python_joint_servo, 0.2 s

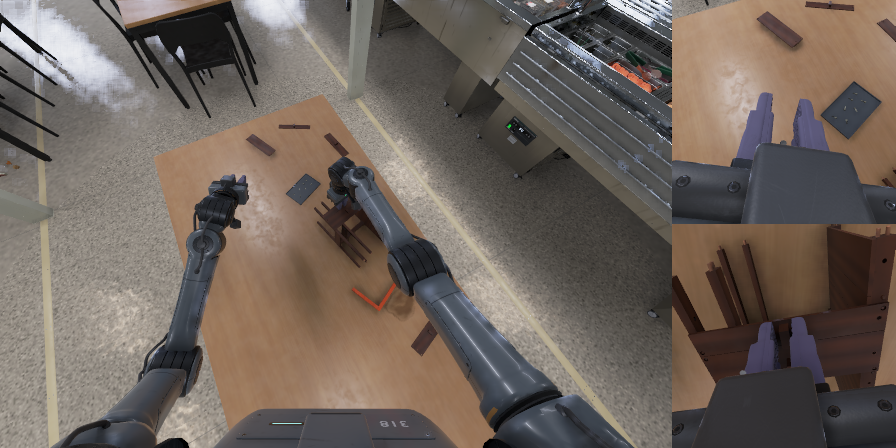R joints 49 -13 -18 27 -25 -77 3, 615 -18 167, 0 0 -100, 67 -74 -1, 15. L joints 6 20 -6 105 -3 -55 14, 621 317 323, 82 11 -57, 1 -99 -17, 22. Torso joints 595. Base. Head 0 68. Camera 217 0 943, 38 0 -93, 0 -100 0
right.servo_j([0.859, -0.224, -0.310, 0.476, -0.429, -1.338, 0.053])
right.gripper.move(0.015)
left.servo_j([0.102, 0.344, -0.112, 1.831, -0.052, -0.964, 0.245])
left.gripper.move(0.022)
torso.move(0.595)
base.move(0.000, 0.000, 0.000)
head.move(0.001, 1.186)

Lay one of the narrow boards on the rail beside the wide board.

right.servo_j([0.859, -0.224, -0.312, 0.474, -0.427, -1.334, 0.053])
right.gripper.move(0.022)
